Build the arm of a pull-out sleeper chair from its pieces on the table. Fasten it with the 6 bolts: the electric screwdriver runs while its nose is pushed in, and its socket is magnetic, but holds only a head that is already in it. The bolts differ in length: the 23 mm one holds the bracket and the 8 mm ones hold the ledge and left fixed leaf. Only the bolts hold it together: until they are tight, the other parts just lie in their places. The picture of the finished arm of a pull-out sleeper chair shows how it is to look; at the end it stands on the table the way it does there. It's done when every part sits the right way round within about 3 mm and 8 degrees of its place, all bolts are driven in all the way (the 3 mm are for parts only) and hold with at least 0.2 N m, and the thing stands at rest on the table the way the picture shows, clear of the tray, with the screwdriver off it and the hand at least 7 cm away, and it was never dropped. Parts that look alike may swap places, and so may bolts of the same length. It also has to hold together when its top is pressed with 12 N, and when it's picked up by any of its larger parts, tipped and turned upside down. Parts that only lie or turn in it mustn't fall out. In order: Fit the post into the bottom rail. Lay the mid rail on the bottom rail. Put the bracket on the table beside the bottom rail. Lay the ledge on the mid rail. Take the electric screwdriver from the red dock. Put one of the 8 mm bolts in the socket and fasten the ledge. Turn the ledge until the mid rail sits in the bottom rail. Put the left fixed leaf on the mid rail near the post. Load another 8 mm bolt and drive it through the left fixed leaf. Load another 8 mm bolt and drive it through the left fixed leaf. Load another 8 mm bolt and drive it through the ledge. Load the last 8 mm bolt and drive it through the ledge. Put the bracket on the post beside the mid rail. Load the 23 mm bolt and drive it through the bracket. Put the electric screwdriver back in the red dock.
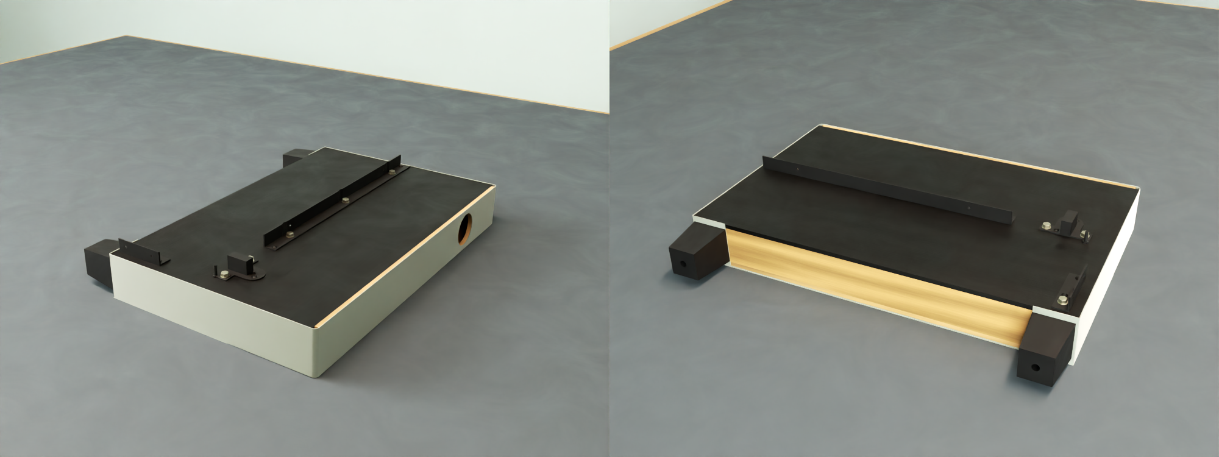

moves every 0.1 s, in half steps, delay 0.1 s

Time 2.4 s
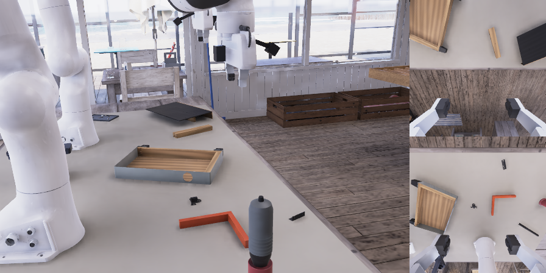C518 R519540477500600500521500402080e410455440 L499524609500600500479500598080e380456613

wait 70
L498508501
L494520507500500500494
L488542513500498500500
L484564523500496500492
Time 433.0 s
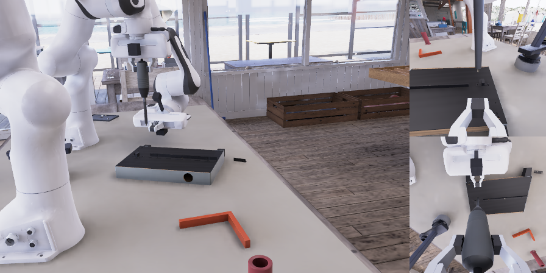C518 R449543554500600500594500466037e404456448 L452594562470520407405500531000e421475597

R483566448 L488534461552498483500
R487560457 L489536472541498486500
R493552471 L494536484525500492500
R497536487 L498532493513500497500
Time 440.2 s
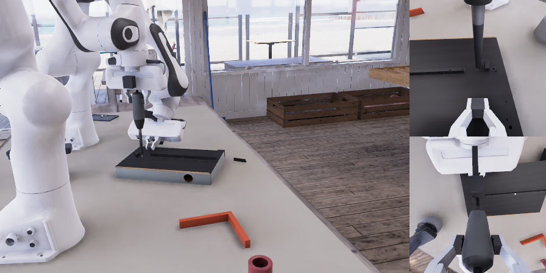C518 R446565542499600500594501466037e404456447 L450609555476557422405500530000e412471589

R499502504
hold
R496502501
R498502499
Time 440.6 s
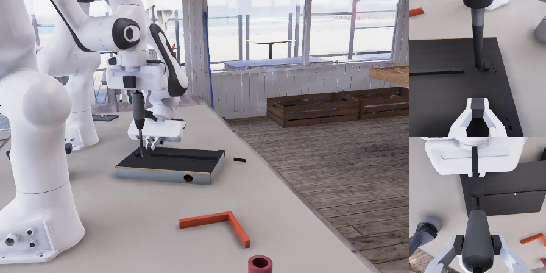C518 R446565543500600499594500466037e405456448 L450609555476557422405500530000e412471588

R499502498
R501504498
hold
hold
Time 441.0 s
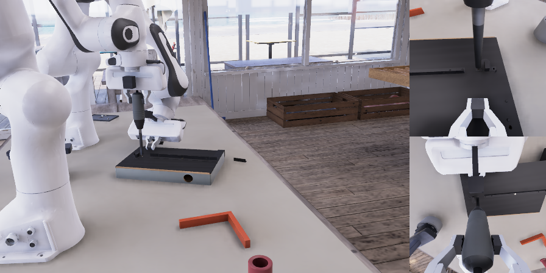C518 R446565542500600500594500466037e404456448 L450609555476557422405500530000e412471589

hold
hold
hold
hold
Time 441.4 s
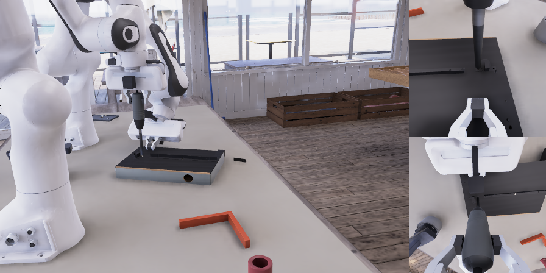C518 R446565543500600500594500466037e404456448 L450609555476557422405500530000e412471589

hold
R500502500
hold
R500498500
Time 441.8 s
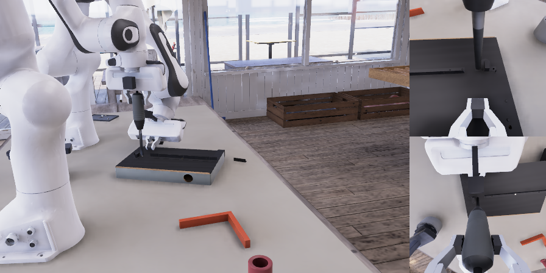C518 R446566542500600500594500466037e404456448 L450609555476557422405500530000e412471589

R500500500
R500502500
hold
R500498500 L500500500
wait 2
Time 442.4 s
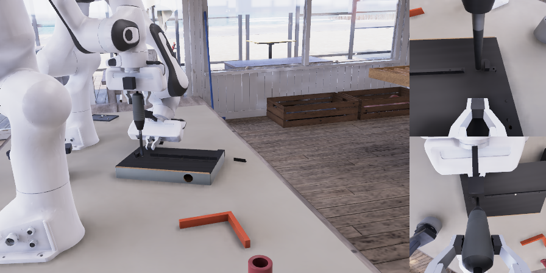C518 R446566543500600500594500466037e404456448 L450609555476557422405500530000e412471589

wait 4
R500500500
R500502500 L500502500
R500504500 L500504500
R500508500
R501508498
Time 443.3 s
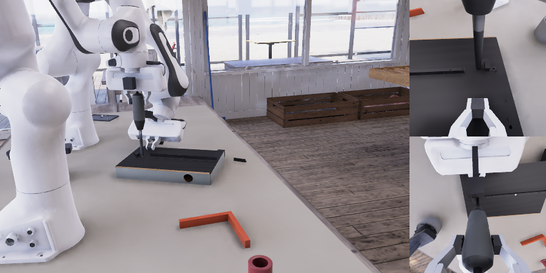C518 R446566543500600500594500466037e405456448 L450609555476557422405500530000e412471589

R501508498
hold
R498506499
hold
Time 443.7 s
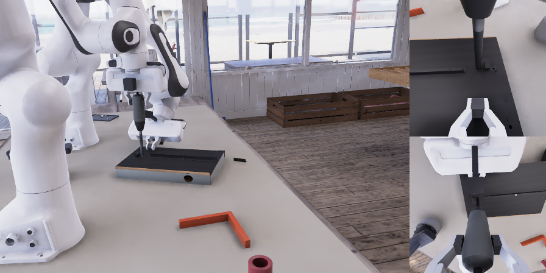C518 R446567543500600500594500466037e405456449 L450609555476557422405500530000e412471588

hold
hold
hold
R501506498
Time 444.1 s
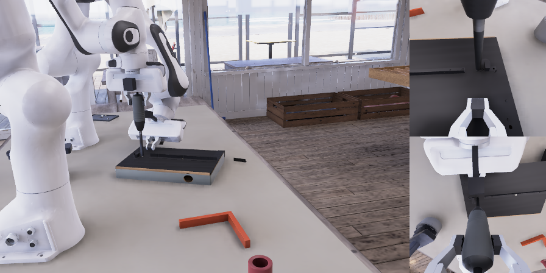C518 R446567543500600500594500466037e405456449 L450609555476557422405500530000e412471588

hold
R499508498
hold
hold
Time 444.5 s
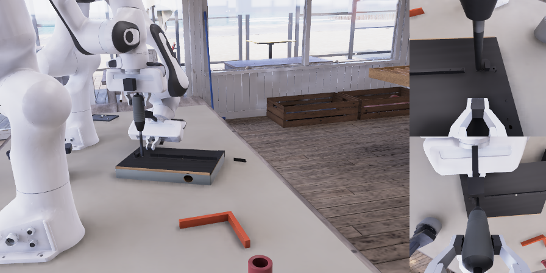C518 R446567543500600500594500466037e405456449 L450609555476557422405500530000e412471588

hold
hold
hold
hold
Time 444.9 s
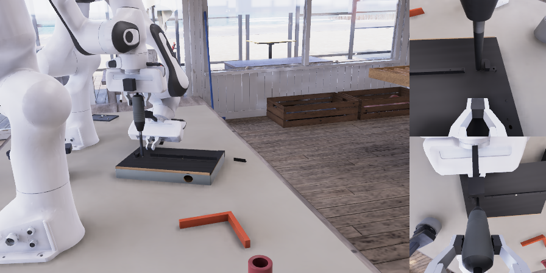C518 R446567543500600500594500466037e405456449 L450609555476557422405500530000e412471588

hold
hold
R501506498
hold
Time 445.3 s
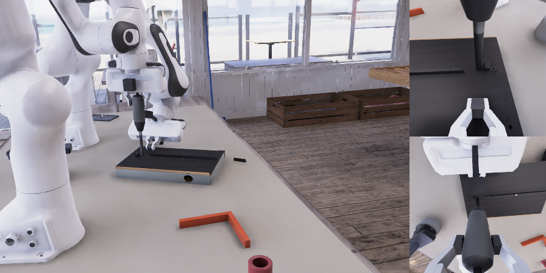C518 R446567543500600500594500466037e405456449 L450609555476557422405500530000e412471588

hold
hold
R499506498
hold
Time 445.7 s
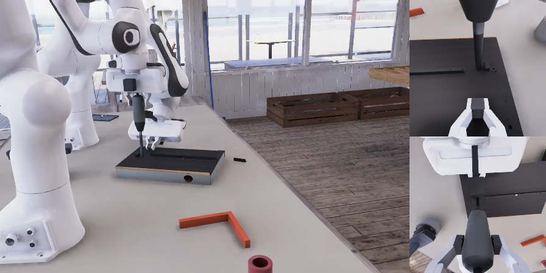C518 R446567543500600500594500466037e405456449 L450609555476557422405500530000e412471588

hold
R501506498
hold
hold
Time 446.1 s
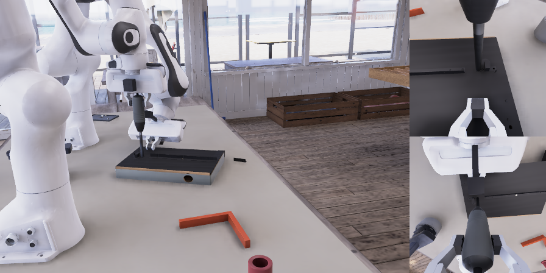C518 R446567543500600500594500466037e405456449 L450609555476557422405500530000e412471588

hold
hold
hold
hold
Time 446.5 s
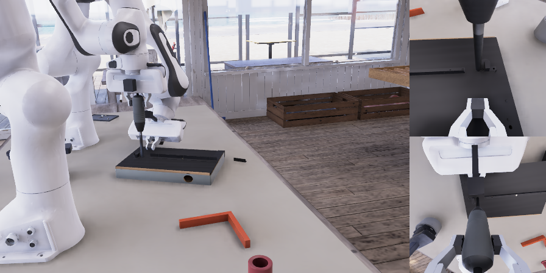C518 R446568543500600500594500466037e405456449 L450609555476557422405500530000e412471588

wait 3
R498504499
R498500499
R499492498
R501482498
R500470500
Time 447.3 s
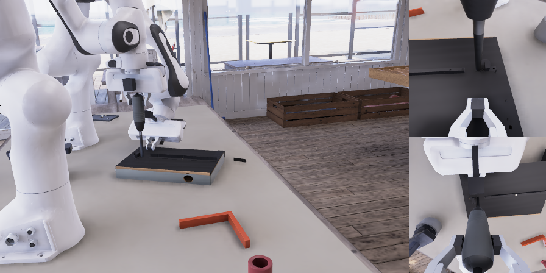C518 R446567543500600500594500466037e405456448 L450609555476557422405500530000e412471588

R499454502
R499456502
R500466500
R501480498
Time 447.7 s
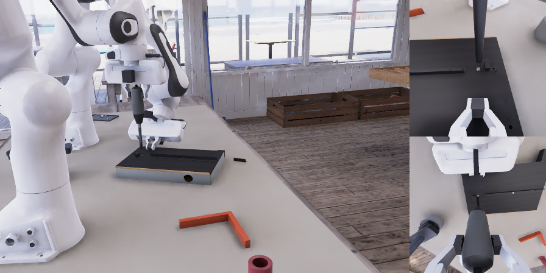C518 R446561543500600500594500466037e402456445 L450609555476557421405500530000e412471588

hold
hold
hold
hold
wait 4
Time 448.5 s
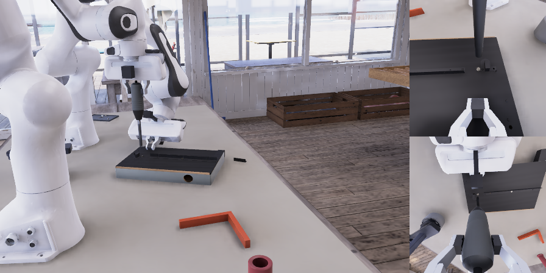C518 R446557542500600500594500466037e401456444 L450609555476557422405500530000e412471588

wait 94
L499496502
L501490504
L504474509
L506460518
L511462538500510494500
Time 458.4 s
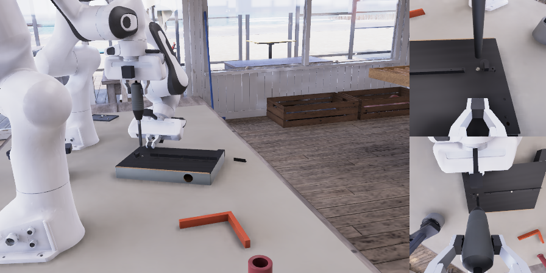C518 R446557542500600500594500466037e401456444 L450606556476557422405500530000e410470590

L514478562499520489500
L521494582500528485500
L525502592500532484506
L528504595498534483500
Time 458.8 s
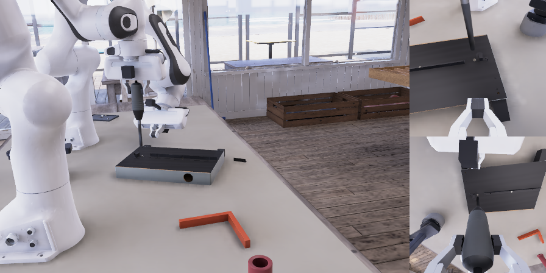C518 R446557542500600500594500466037e401456444 L452601565472558424408506538000e409467597

L528504597498536483500
L524506597498536483500e531518506
L521506599498534483500
L515506597500534484500
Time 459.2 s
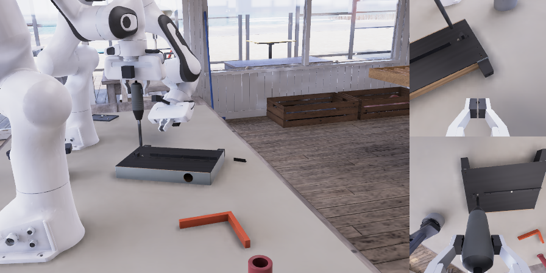C518 R446557542500600500594500466037e401456444 L459602588461563433424519562002e415470600

L511506598501534482505
L503506596501534482500
L499506597501534482500e515510512
L493504597499536481500
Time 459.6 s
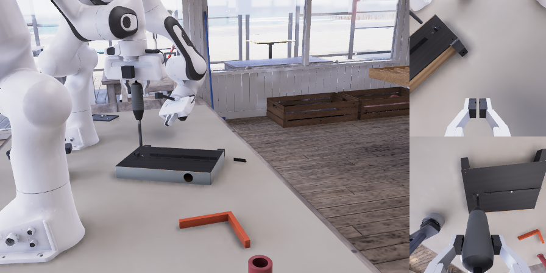C518 R446557542500600500594500466037e401456444 L461603606455568442442527577004e420473603

L489504596499536481500
L482504597500534484500
L475506595500534484500
L471506594501536482500e496496515
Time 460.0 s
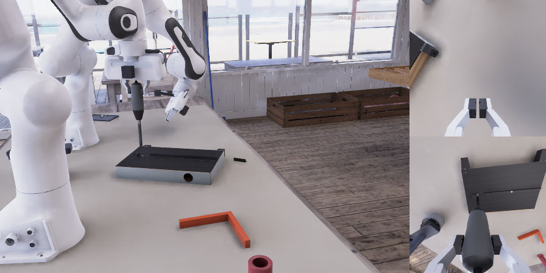C518 R446557542500600500594500466037e401456444 L459604629451574455472535589004e421473607

L467506593501536480504
L464504590501536482500
L455506589501534482500
L451506584501534482500e484488521
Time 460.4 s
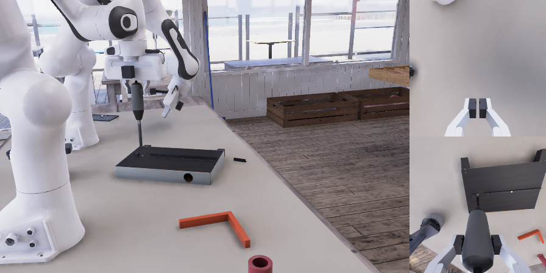C518 R446557542500600500594500466037e401456444 L452605649451581467501538593006e420472611

L447506581501536482500
L444504578501536482500
L438502577499536479503
L433504573499534479500
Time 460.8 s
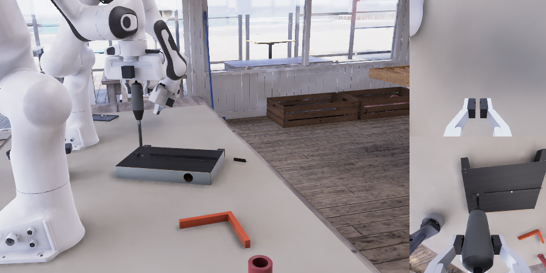C518 R446557542500600500594500466037e401456444 L441606667456587479530536588006e416469617

R500496500 L430506568501534480500e472486528
L427506563501536482500
L422506558501536482500
L420506553501536480500
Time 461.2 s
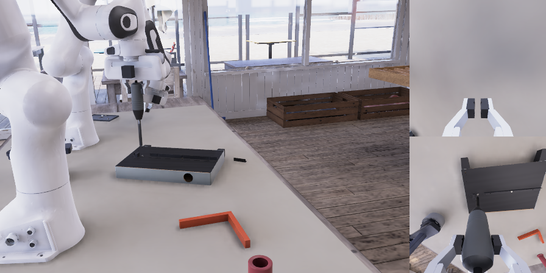C518 R446557542500600500594500466037e400456444 L426607682465593489557531576008e410466624

L419506549501536480500
L416504542499536479500
L412504536499534481505
L408504533501534482500
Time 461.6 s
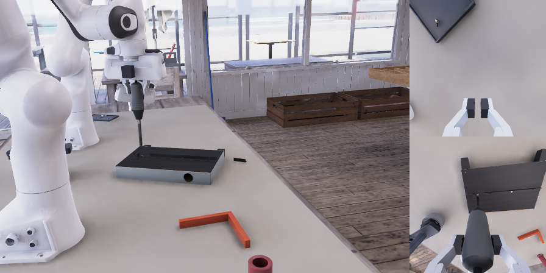C518 R446557542500600500594500466037e400456444 L409608692477597496579521557008e401463632

L407504531501534482503
L409504530499534481500
L414504527499534481500
L425510523500528484500
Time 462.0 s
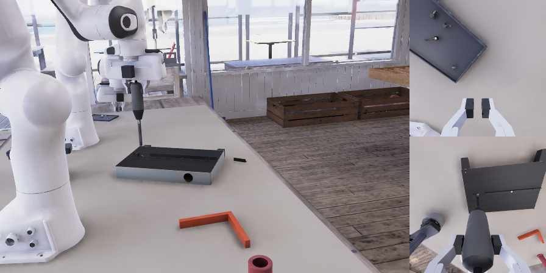C518 R446557542500600500594500466037e400456444 L390608699491600500593509534011e389462641

L441518517501520490500
L464522509500510494500
L486518505
L498512501500500500500
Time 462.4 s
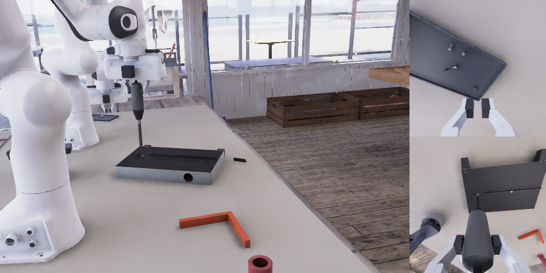C518 R446557542500600500594500466037e400456444 L378611702500600500598500518011e382464649

hold
hold
hold
hold
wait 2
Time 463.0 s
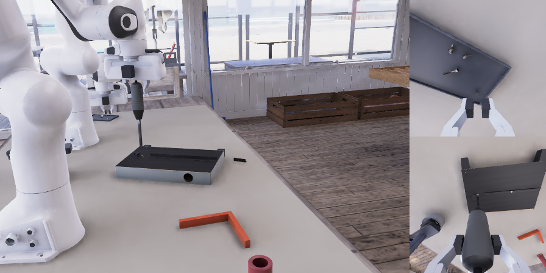C518 R446557542500600500594500466037e400456444 L377613702500600500598500518011e382465651

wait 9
L500502500
L500504500
L500508500
L498516499
L499522498
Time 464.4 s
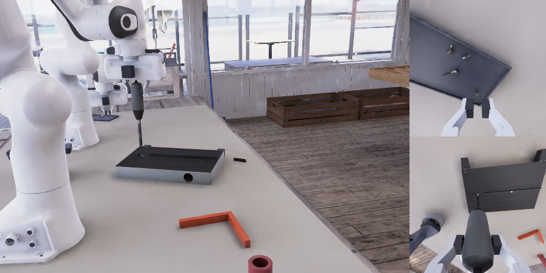C518 R446557542500600500594500466037e400456444 L378614703500600500598500518011e383465652

L501522498
L501516498
L500512500
L500508500
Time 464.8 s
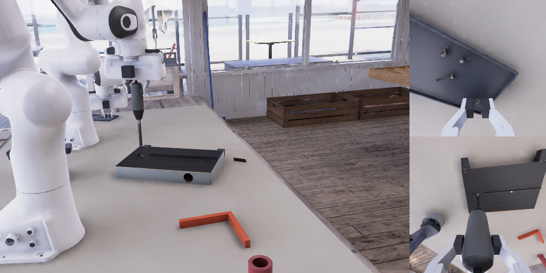C518 R446557542500600500594500466037e400456444 L377618702500600500598500518011e383468657

L502506501
L500504500
hold
hold
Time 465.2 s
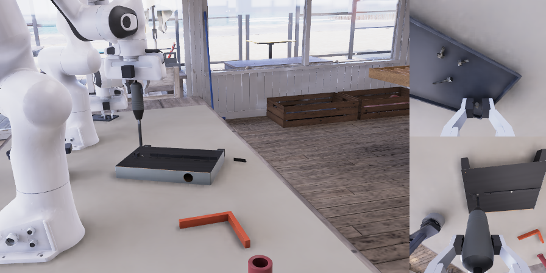C518 R446557542500600500594500466037e400456444 L377619702500600500598500518011e382469659

L500502500
hold
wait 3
L500500500500500500497
L500500500500500500507
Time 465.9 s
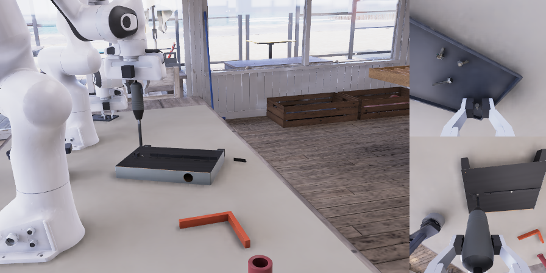C518 R446557542500600500594500466037e400456444 L377620702500600500598500518011e382469659

hold
L500500500500500500497
hold
hold
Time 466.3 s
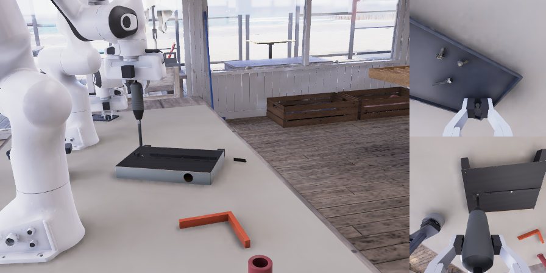C518 R446557542500600500594500466037e400456444 L377620702500600500598500518008e382469659

hold
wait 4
L500498500
L500496500
L499492502
